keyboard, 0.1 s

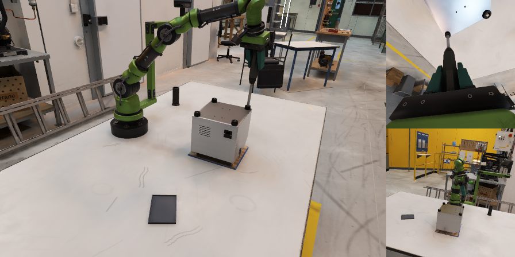R 246 204 976, 24 94 26, -73 0 68, 33. Camera 563, 2 45 90, 100 -5 0

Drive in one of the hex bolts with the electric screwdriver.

> f1 w1 x33
